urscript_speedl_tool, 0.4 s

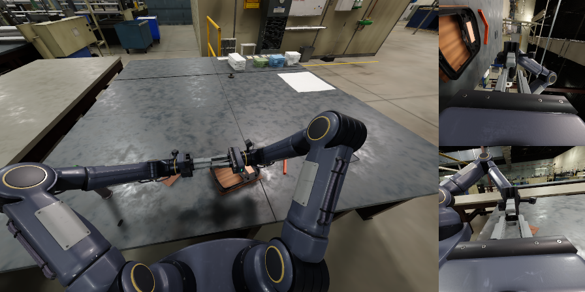R -24 497 381, -99 0 -16, -16 1 99, 28. L -45 493 376, 99 0 16, 0 -100 0, 20. Base. Head -9 46. Camera 685, 0 72 69, 100 0 0

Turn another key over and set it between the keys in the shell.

speedl(in_tool([-0.009, 0.004, -0.056, 0.00, -0.30, -0.09]), a=5) # right
rq_move(200) # right
speedl(in_tool([0.001, -0.002, -0.055, 0.02, 0.00, -0.02]), a=5) # left
rq_move(208) # left
set_base([0.000, 0.000, 0.000])
set_head([0.00, 0.00])
